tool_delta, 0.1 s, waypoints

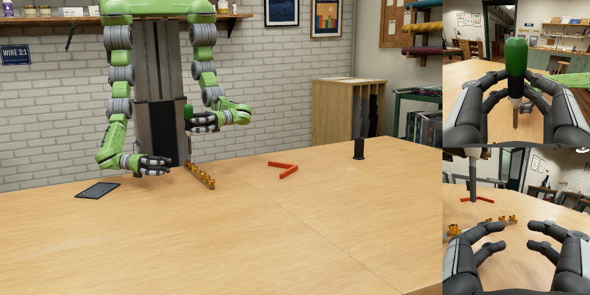R -214 408 1342, 95 8 -29, -27 -19 -94, 33, tips 18 -24 131, 18 25 131, -18 25 131, -18 -25 131. L -129 266 1414, -80 0 -60, -60 -6 80, 22, tips 19 18 145, 18 -20 145, -18 -19 145, -18 19 145. Base. Camera 1242, -1 25 97, 100 5 0

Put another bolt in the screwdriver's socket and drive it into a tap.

R494518474515478447473t500512494i500480490m500481490r500519490 L479511466490499497486t500469483i499543473m499543473r499456471 B500501500
